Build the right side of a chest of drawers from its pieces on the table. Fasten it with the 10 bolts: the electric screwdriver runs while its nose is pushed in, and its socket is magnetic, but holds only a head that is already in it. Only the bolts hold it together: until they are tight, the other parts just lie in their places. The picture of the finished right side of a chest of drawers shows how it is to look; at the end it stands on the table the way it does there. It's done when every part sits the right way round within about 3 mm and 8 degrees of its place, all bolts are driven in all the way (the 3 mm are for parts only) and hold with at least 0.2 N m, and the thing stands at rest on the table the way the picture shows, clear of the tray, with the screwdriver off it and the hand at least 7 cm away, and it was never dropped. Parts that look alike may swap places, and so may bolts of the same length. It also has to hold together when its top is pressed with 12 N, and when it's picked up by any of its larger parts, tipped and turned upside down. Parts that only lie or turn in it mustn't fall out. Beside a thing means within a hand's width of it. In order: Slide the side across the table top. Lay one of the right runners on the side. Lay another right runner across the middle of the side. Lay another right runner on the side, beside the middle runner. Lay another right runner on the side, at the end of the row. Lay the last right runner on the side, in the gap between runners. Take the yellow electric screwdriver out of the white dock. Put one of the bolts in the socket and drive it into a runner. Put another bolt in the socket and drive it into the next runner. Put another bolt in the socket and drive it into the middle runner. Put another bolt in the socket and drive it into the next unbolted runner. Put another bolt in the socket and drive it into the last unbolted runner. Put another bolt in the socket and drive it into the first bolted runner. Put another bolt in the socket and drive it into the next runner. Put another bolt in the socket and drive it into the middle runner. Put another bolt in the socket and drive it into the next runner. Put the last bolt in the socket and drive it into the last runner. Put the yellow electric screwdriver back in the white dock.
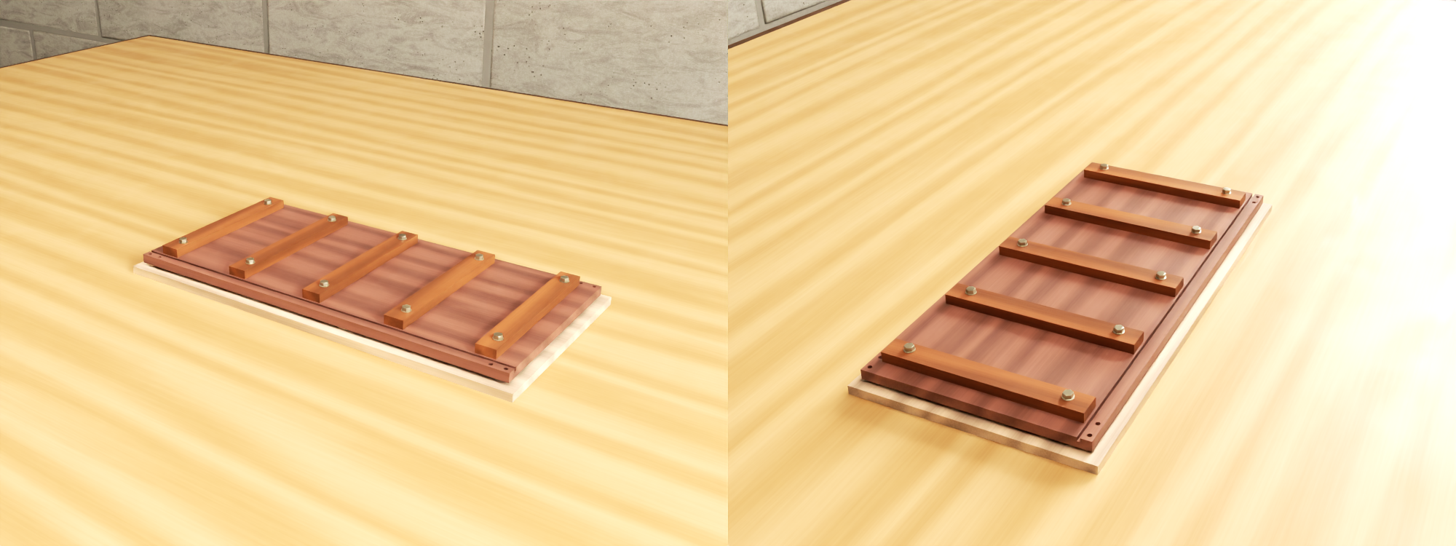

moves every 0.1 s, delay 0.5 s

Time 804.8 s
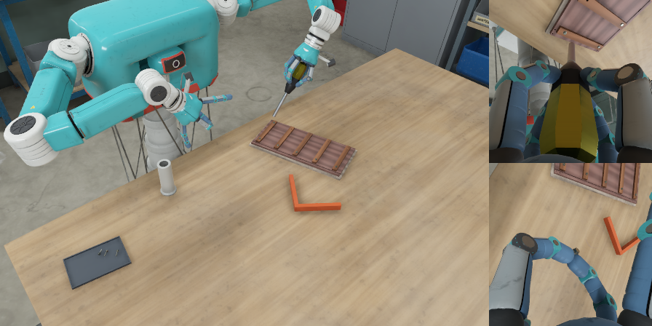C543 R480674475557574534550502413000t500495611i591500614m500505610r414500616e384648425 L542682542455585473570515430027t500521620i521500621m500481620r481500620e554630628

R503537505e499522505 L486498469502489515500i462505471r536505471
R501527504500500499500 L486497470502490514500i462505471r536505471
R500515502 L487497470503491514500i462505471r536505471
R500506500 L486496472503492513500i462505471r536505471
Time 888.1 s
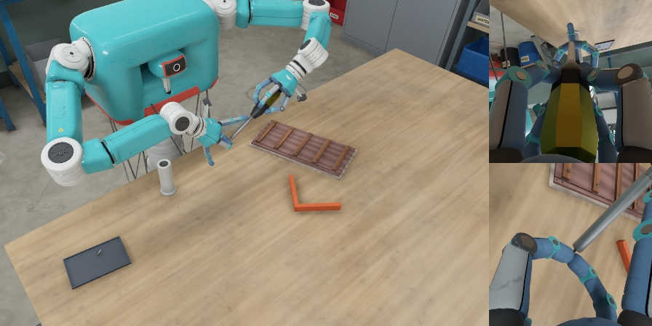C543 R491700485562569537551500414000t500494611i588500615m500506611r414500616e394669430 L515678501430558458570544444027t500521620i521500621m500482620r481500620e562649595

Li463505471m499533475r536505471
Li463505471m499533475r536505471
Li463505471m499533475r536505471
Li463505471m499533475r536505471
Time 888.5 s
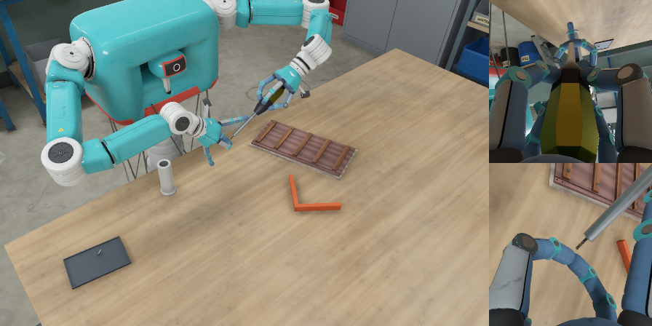C543 R491700485562569537551500414000t500496610i588500615m500505611r414500616e394669430 L518676503430558458570544444027t500521620i521500621m500482620r481500620e562648597

Li463505471m499533475r536505471
Li463505471m499533475r536505471
Li463505471m499533475r536505471
Li463505471m499533475r536505471
Li463505471m499533475r536505471
Li463505471m499533475r536505471
L500497501i463505471m499533475r536505471
Li463505471m499533475r536505471
Li463505471m499533475r536505471
Li463505471m499533475r536505471
Li463505471m499533475r536505471
Li463505471m499533475r536505471
Li463505471m499533475r536505471
Li463505471m499533475r536505471
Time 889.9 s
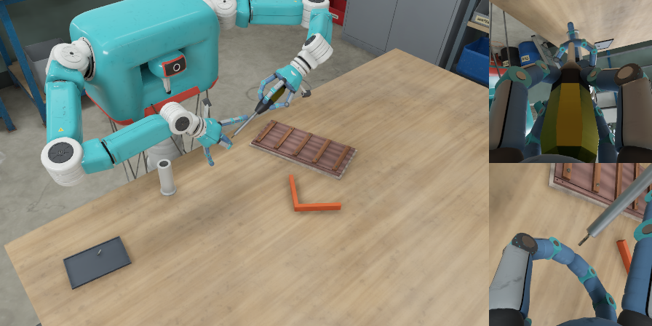C543 R491700485562569537551500414000t500495610i589500615m500504610r414500616e394669430 L519676503430558458570544444027t500521620i521500621m500482620r481500620e562648598

Li463505471m499533475r536505471
Li463505471m499533475r536505471
Li463505471m499533475r536505471
Li463505471m499533475r536505471
Li463505471m499533475r536505471
Li463505471m499533475r536505471
Li463505471m499533475r536505471
Li463505471m499533475r536505471
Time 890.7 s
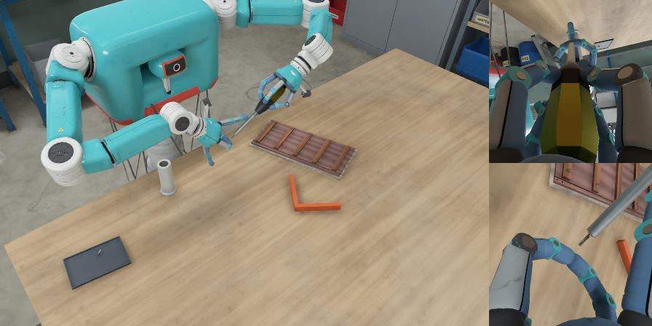C543 R491700485562569537551500414000t500495610i589500615m500504610r414500616e394669430 L519676503430558458570544444027t500521620i521500621m500482620r481500620e562648598

Li463505471m499533475r536505471
R498497500 L500497501t500475484i463505471m499533475r536505471
R495494499 L502497502i463505471m499533475r536505471
R492486497t500501500i503500498m500498499r499500499 L505497505i463505471m499533475r536505471
R490475494501501500500t500498500i503500497m500502499r496500497 L510497508i463505471m499533475r536505471
R490465494501501501500t500494501i506500495m500506501r492500494 L513497509500501499500i463505471m499533475r536505471
R490458494501502502500t500493501m500508501r492500494 L515497508501501497500i463505471m499533475r536505471
R489457493502504504500t500494501i505500496 L517496506502501494500i463505471m499533475r536505471
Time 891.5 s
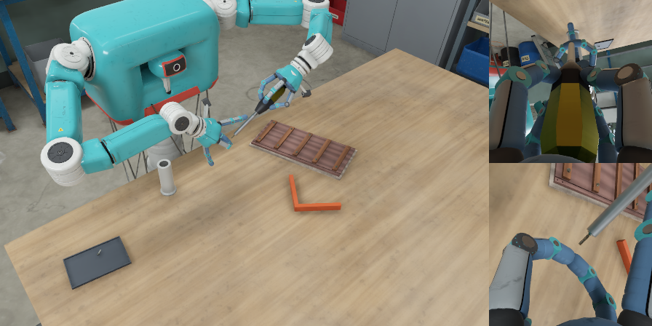C543 R490700485562569537551500414000t500495610i589500615m500504610r414500616e394669430 L519676503430558458570544444027t500521620i521500621m500482620r481500620e562648598

R486462488504506507500r496500497 L518495504502502492500i463505471m499533475r536505471
R481472481506510510500 L518494503503502490500i463505471m499533475r536505471
R475483474507515513500 L517493502504502488500i463505471m499533475r536505471
R469491469508518516500 L518493502504503488500i463505471m499533475r536505471
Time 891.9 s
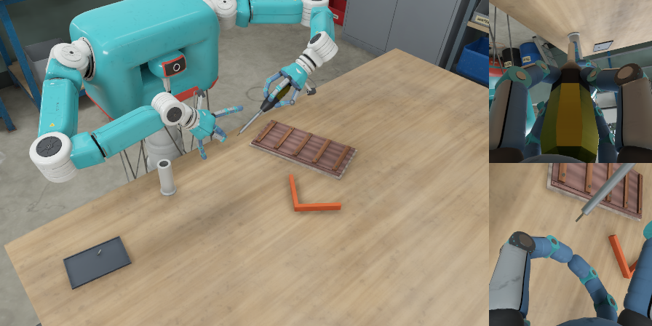C543 R486689482562569537550501414002t500492611i593500611m500507610r409500612e391664428 L523676506430558458570543443027t500521620i521500621m500482620r481500620e562647600

R467496466509519517500e468481499 L518494502504503488500i463505471m499533475r536505471
R467498465509521517500 L519494501504503488500i463505471m499533475r536505471e500487492
R465499466507522517500 L519493502504503488500i463505471m499533475r536505471
R464499467506522516500 L519493503504503488500i463505471m499533475r536505471
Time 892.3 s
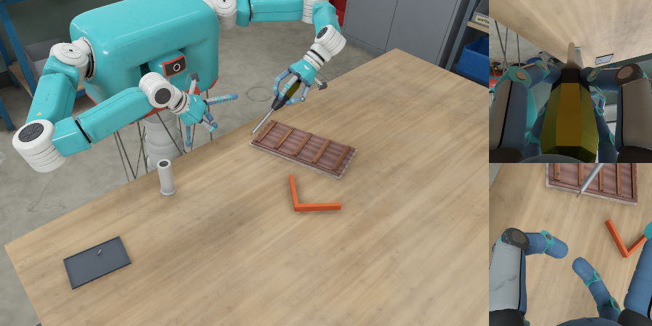C543 R481676477559573535541510410012t500487611i596500609m500512611r404500608e387653425 L531676507436567462573538443027t500521620i521500621m500481620r481500620e562644600

R464499467506523516500 L519495503505503488500i463505471m499533475r536505471
R466498466506524516500 L519495502505504488500i463505471m499533475r536505471
R466498467504524515500 L518493501504504488500i463505471m499533475r536505471
R466500468503524514500 L518493502505504488500i463505471m499533475r536505471
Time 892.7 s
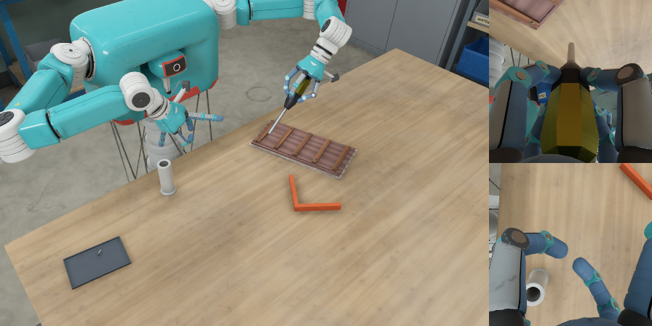C543 R465675460548583529505530405012t500487611i596500609m500513611r404500608e373645425 L540674508449581470577526442027t500521620i521500621m500481620r481500620e562639597

R467503468502524514500 L518493502505504488500i463505472m499533475r536505471
R468508468502523513500 L518493501505503489500i463505472m499533475r536505471
R470515471501521511500 L519494501505503489500i463505471m499533475r536505471
R472522474500520510500 L518494502506504489500i463505471m499533475r536505471
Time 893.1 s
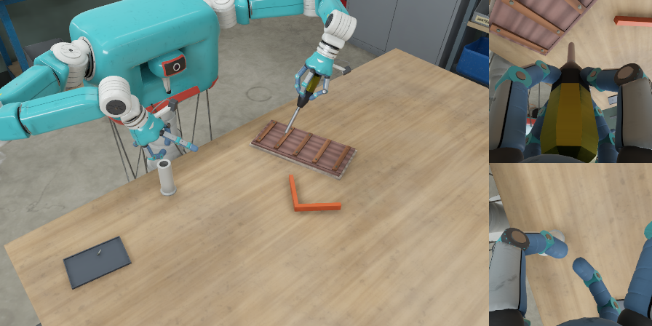C543 R450675446536591522465535413012t500487611i596500609m500513611r404500608e361639427 L549673509463590478578517439027t500521620i521500621m500481620r481500620e562635593

R473528475500520510500 L517493502506504488500i463505472m499533475r536505471
R474530475499519509500 L517494501505504489500i463505472m499533475r536505471
R474531476498519508500 L516496500505504490500i463505472m499533475r536505471
R474532476498519508500 L513498501504503492500i463505471m499533475r536505471
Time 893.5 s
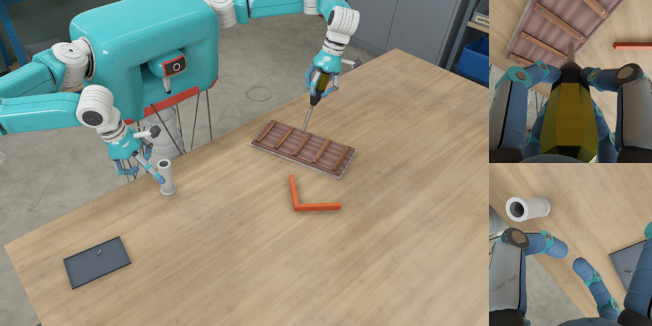C543 R437677433526595515434529430012t500487611i596500609m500513611r404500608e352635430 L556671509476596485577509437027t500521620i521500621m500481620r481500620e561632588

R475532475498519508500 L509501501503502494500i463505471m499533475r536505471
R476532476497518507500 L505505501i463505472m499533475r536505471
R479533478497517506500e500507499 L502507500i463505472m499533475r536505471
R483531482497514505500 L500508501500500499500i463505472m499533475r536505471
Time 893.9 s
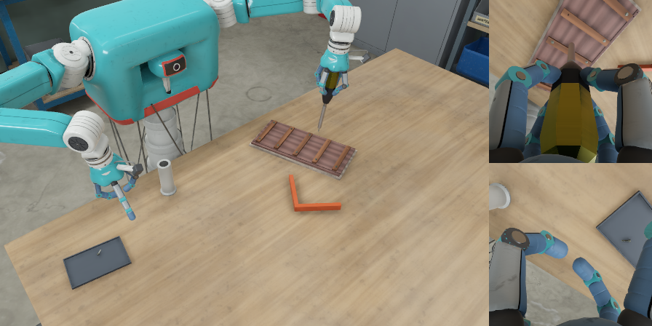C543 R424691421514599508412517456012t500487611i596500609m500513611r404500608e347636432 L566670510493600496573502432027t500521620i521500621m500481620r481500620e560629584

R487527488498510504500 L499507501t500475485i463505471m499533475r536505471
R491522494499506502500 L499506501i463505471m499533475r536505471
R495513497 L500503501i463505472m499533475r536505471
R498505500499501500500 Li463505471m499533475r536505471
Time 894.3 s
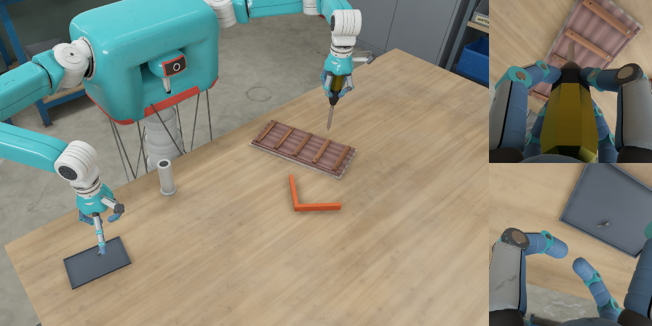C543 R413706410505600503402505482012t500487611i596500609m500513611r404500608e344639433 L570672510500600499572500430027t500521620i521500621m500481620r481500620e560629581

L499498501i463505471m499533475r536505471
R500499501 Li463505471m499533475r536505471
Li463505471m499533475r536505471
Li463505471m499533475r536505471
